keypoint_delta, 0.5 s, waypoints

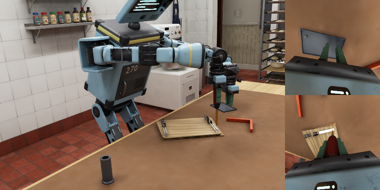R 330 407 1222, 1 100 1, 5 1 -100, 30. L 501 556 1574, 0 100 0, 33 0 -95, 22. Base. Camera 1352, -2 29 96, 100 6 0

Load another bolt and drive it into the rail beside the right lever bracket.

R500499500501500471498499531 L490499560499500508504500493 B500500500
